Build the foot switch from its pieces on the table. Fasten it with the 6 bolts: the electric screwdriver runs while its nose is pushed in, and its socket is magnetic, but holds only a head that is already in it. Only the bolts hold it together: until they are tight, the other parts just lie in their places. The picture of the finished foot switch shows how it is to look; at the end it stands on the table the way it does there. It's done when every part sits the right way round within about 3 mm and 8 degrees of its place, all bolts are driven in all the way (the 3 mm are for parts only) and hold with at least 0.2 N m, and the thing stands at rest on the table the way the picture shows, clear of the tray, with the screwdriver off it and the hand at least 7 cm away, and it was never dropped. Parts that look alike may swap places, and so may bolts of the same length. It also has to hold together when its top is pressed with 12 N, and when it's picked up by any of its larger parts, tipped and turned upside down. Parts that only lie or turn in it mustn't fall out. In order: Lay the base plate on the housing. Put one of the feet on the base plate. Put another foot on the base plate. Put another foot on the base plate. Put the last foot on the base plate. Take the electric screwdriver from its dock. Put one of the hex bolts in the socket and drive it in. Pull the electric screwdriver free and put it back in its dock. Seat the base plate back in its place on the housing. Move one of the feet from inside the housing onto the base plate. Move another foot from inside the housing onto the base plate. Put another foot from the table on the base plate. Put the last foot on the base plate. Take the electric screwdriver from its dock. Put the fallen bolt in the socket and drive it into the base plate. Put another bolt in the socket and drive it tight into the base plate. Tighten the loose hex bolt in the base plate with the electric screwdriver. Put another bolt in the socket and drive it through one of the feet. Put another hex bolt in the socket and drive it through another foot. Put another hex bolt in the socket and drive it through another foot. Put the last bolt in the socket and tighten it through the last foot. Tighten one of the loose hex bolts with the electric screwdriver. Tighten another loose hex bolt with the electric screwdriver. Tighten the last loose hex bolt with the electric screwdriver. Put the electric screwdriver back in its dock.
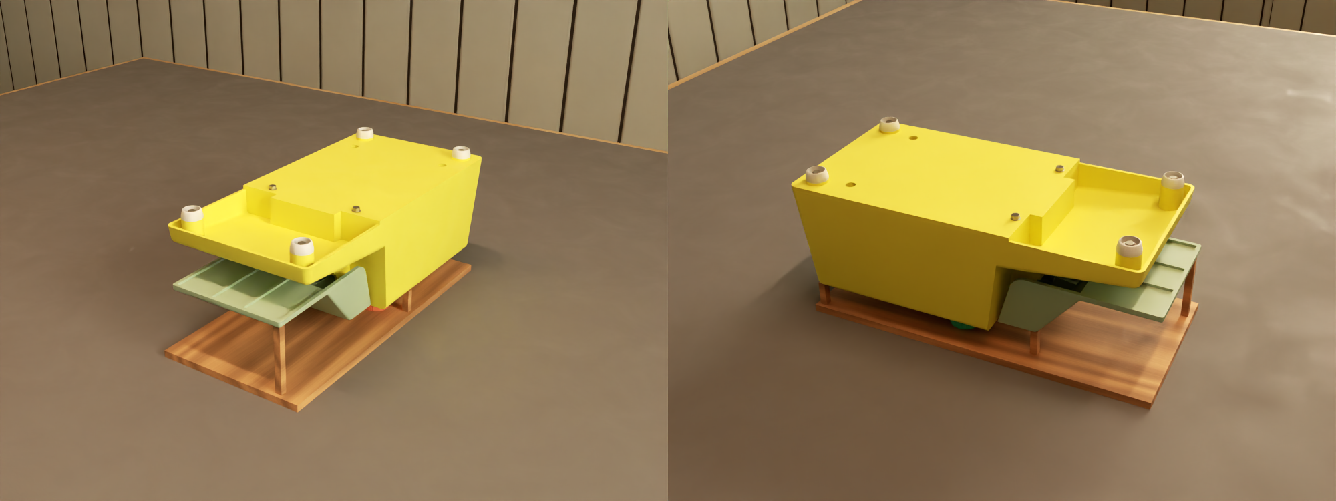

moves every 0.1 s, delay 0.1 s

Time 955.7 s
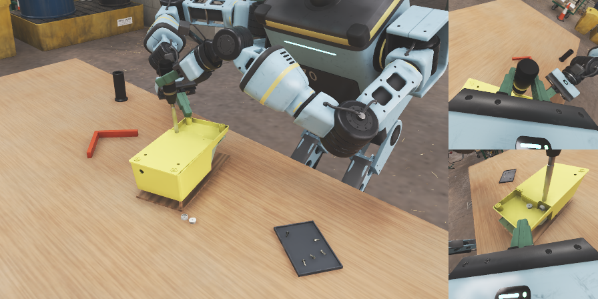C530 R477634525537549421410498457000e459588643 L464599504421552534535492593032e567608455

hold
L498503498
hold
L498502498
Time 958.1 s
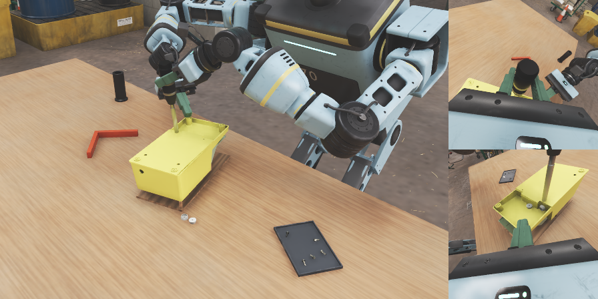C530 R477634525537548421410498457000e459588643 L463599503422551535535489593032e567609455

hold
hold
hold
hold
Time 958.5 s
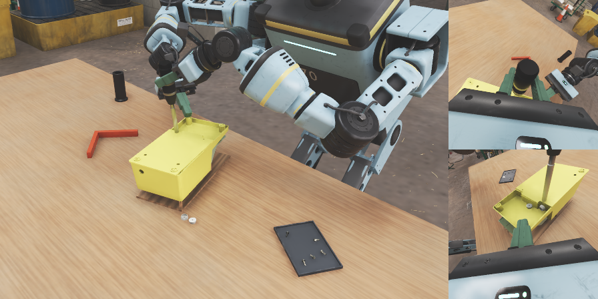C530 R477634525537548421410498457000e459588643 L463599503422551535535489593032e567609455

hold
hold
hold
hold
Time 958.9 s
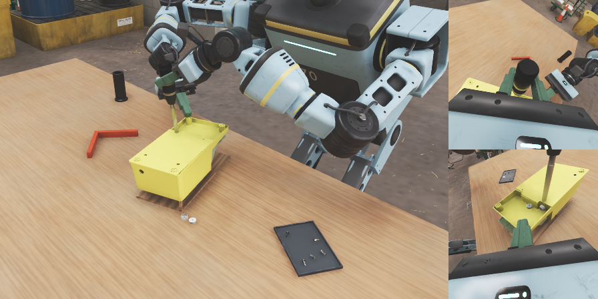C530 R477634525537548421410498457000e459588643 L463599503422551535535489593033e567609455

hold
hold
hold
hold
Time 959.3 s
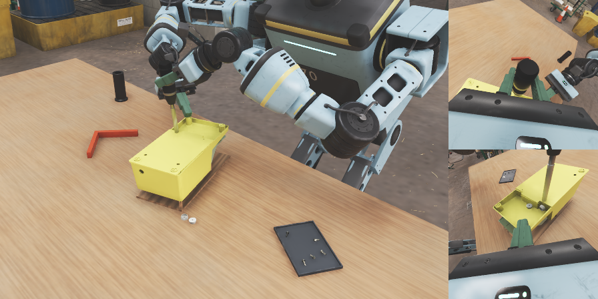C530 R477634525537548421410498457000e459588643 L463599503422551535535489593032e567609455

hold
hold
hold
hold
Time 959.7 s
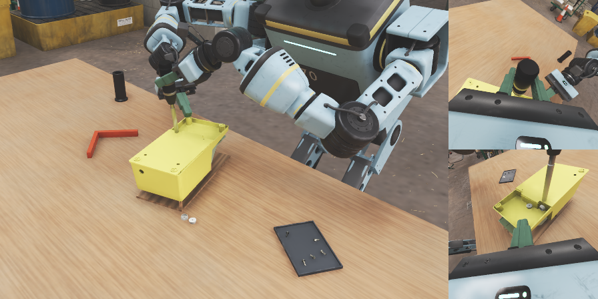C530 R477634525537548421410498457000e459588643 L463599503422551535535489593033e567609455

hold
hold
hold
hold
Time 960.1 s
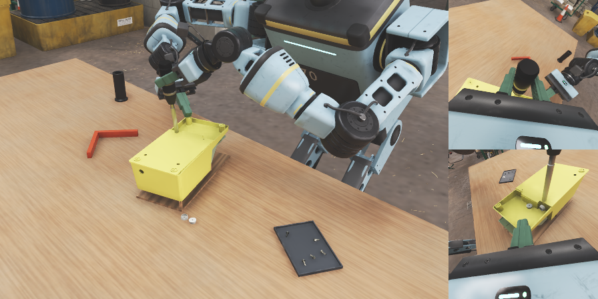C530 R477634525537548421410498457000e459588643 L463599503422551536535489593033e567609455

hold
hold
hold
hold
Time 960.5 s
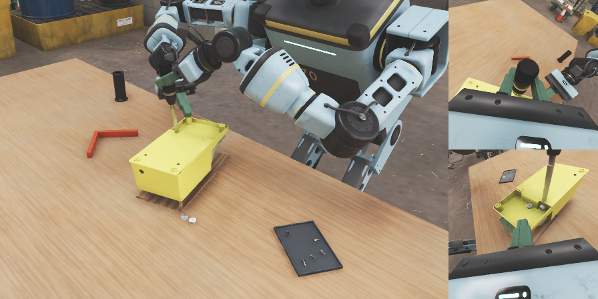C530 R477634525537548421410498457000e459588643 L463599503422551535535489593032e567609455

hold
hold
hold
hold
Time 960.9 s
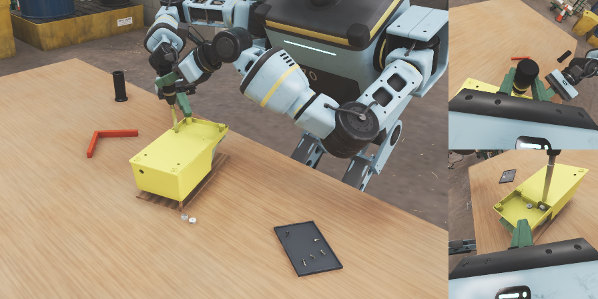C530 R477634525537548421410498457000e459588643 L463599503422551536535488593033e567609455

hold
L497503495503499500500
L497503494
L497503493504499499500
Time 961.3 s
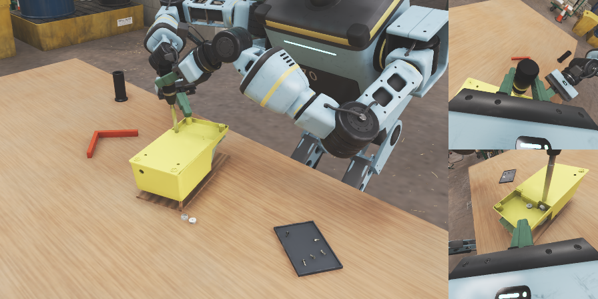C530 R477634525537548421410498457000e459588643 L463599503422551536535488593033e567609455

L496503493504499499500
R500516501 L496503492505499499500
L497503492
L497503492504499499500
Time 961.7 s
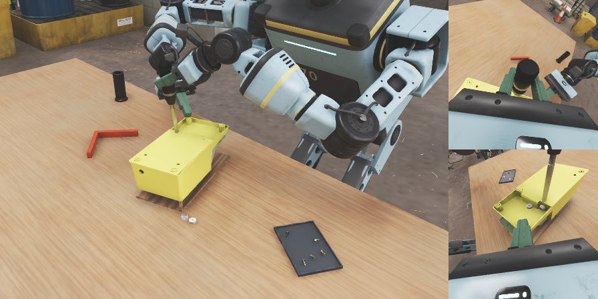C530 R477634525537548421410498457000e459588643 L463599503422551537535486593033e567609455

hold
hold
hold
hold
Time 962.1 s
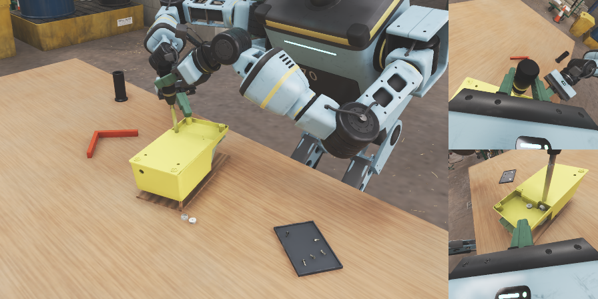C530 R477634525537548421410498457000e459588643 L463599503423551538536485592033e567609455

hold
L496503492503498499500
hold
L497503493
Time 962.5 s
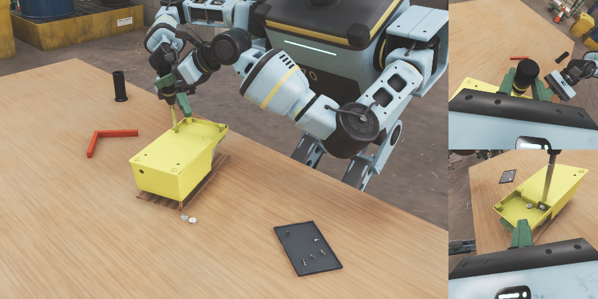C530 R477634525537548421410498457000e459588643 L463599503422551538535485592033e567609455

hold
hold
hold
hold
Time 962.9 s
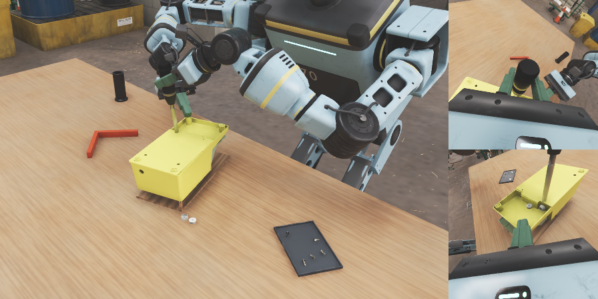C530 R477634525537548421410498457000e459588643 L463599503423551538535484592033e567609455

hold
hold
hold
hold
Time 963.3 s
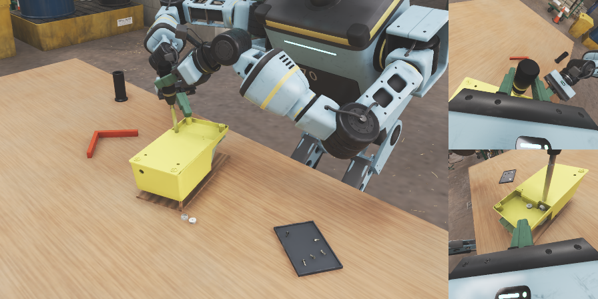C530 R477634525537548421410498457000e459588643 L463599503423551538535484592033e568610455

hold
hold
hold
hold
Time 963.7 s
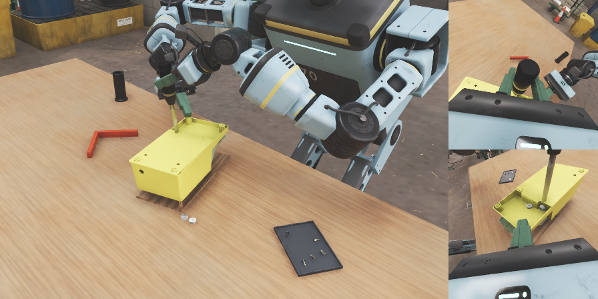C530 R477634525537548421410498457000e459588643 L463599503423551538535484592033e567609455

hold
hold
hold
hold
